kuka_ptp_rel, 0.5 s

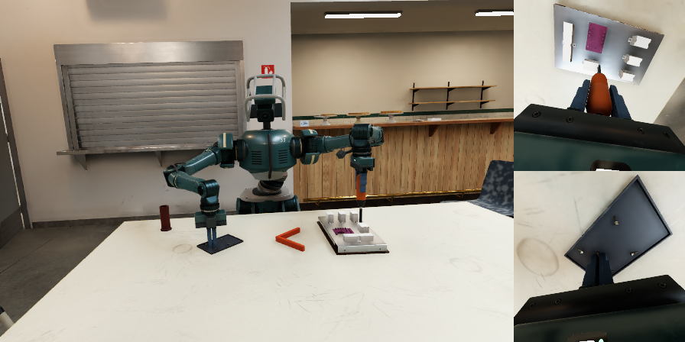R joints 70 44 -74 83 -104 90 -150, 525 -262 15, 0 0 -100, -13 99 0, 3. L joints 106 52 -96 88 -81 97 -57, 502 301 192, 0 0 -100, -100 6 0, 34. Torso joints 290. Base. Camera 1564 -148 467, -98 6 -18, 6 100 -4

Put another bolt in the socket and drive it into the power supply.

R: PTP_REL {A1 -0.35, A2 0.33, A3 -0.04, A4 0.51, A5 -0.18, A6 -0.44, A7 0.15}
R: GRIP(0.0)
L: GRIP(0.4)
